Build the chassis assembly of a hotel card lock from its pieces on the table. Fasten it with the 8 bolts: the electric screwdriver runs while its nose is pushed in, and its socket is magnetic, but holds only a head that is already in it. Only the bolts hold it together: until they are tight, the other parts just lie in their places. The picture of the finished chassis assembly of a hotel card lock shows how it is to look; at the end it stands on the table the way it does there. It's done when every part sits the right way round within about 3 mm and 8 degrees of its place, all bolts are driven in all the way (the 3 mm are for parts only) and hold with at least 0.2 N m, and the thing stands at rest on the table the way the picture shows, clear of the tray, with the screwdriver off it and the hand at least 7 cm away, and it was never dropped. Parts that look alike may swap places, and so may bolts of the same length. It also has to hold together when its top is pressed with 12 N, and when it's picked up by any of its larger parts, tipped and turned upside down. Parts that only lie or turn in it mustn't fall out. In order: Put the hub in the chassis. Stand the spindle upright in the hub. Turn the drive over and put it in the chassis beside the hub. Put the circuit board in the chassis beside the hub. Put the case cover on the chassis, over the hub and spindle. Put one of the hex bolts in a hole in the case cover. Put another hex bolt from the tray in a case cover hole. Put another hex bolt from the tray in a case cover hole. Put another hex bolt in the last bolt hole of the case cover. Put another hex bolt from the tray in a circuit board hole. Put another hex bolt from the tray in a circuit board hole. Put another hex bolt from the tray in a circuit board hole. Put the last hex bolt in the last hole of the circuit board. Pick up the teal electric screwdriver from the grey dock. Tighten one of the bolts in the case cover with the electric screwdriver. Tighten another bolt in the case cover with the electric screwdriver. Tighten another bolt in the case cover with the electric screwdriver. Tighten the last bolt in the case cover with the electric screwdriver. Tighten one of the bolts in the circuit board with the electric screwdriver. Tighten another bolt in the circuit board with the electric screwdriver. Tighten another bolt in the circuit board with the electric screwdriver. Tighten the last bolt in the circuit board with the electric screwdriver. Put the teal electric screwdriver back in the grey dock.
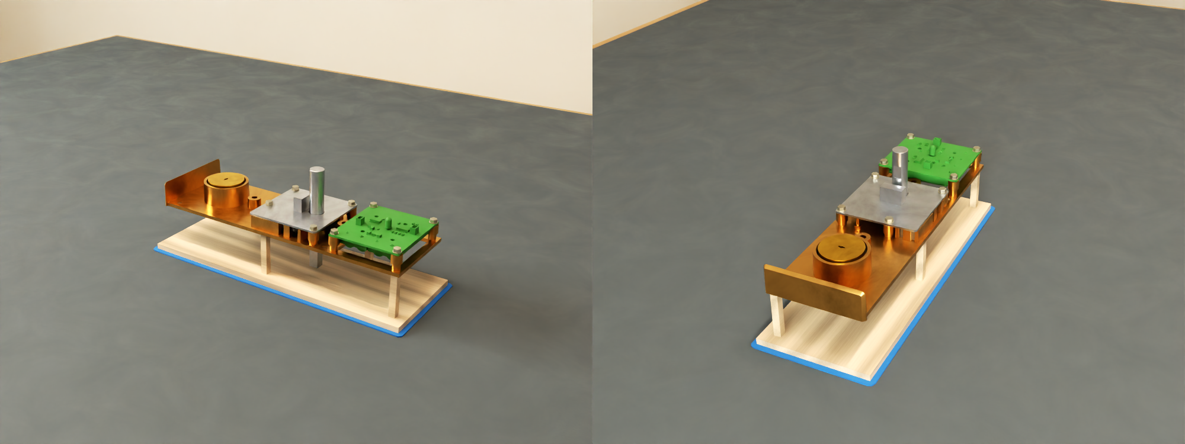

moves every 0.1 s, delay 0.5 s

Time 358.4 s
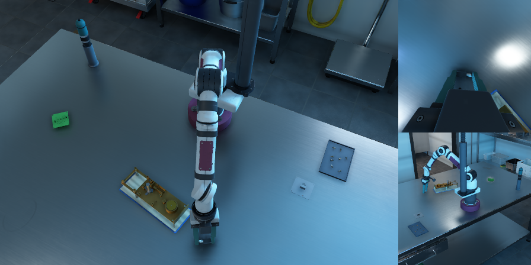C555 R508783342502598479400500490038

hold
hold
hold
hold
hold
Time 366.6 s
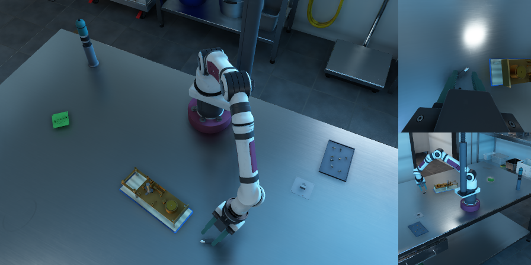C555 R509774342452587488443479579034

R501504501491511506500
R500504500494506504500
R500504500497503502500
R500503500
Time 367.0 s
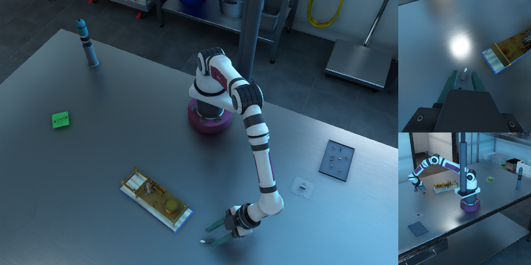C555 R509774342434575492479491597034

hold
hold
hold
hold
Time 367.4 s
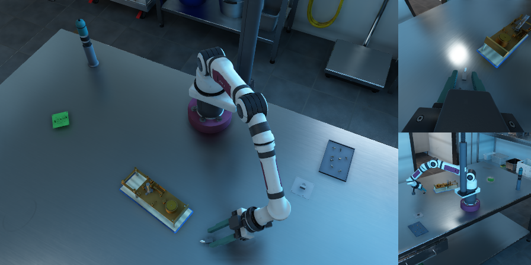C555 R510776342429570493491500600034

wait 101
R500500500500500500497
R500502500
R500504500
R499507500500500500497
R499509500
R500509500500501500497
